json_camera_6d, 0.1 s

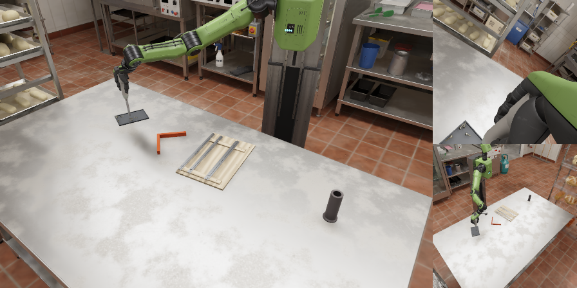R -431 -259 1488, -5 75 65, -68 -50 53, 21, tips 15 17 124, 24 52 125, 5 54 125, -10 43 56. Base. Camera 845, 0 -81 -59
{"arm": {"position": [-0.431, -0.259, 1.488], "rotation": [-0.727, 0.419, -0.543, -0.684, -0.505, 0.526], "gripper": 0.021, "thumb": [0.015, 0.017, 0.124], "index": [0.024, 0.052, 0.125], "middle": [0.005, 0.054, 0.125], "ring": [-0.010, 0.043, 0.056]}, "base": [0.000, 0.000, 0.000]}

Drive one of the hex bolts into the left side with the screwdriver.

{"arm": {"position": [-0.422, -0.247, 1.487], "rotation": [-0.715, 0.427, -0.553, -0.697, -0.497, 0.517], "gripper": 0.006, "thumb": [0.016, 0.037, 0.120], "index": [0.020, 0.039, 0.119], "middle": [0.005, 0.043, 0.119], "ring": [-0.010, 0.043, 0.056]}, "base": [0.000, 0.000, 0.000]}
